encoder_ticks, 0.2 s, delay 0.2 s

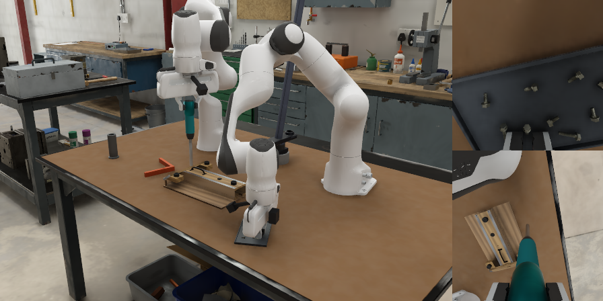R joints 44 20 -4 87 1 73 -35, 561 79 363, 0 0 -100, 97 -26 0, 35. L joints 52 43 -46 131 64 33 65, 548 370 16, 0 0 -100, -94 -34 0, 9. Camera 1456 1134 686, -67 -67 -33, -70 71 -1
2553,2277,2005,3035,2062,2879,1655,35,2644,2538,1524,3541,2781,2428,2787,9

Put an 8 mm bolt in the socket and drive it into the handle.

2553,2277,2005,3033,2061,2880,1655,0,2643,2539,1525,3541,2782,2428,2786,0
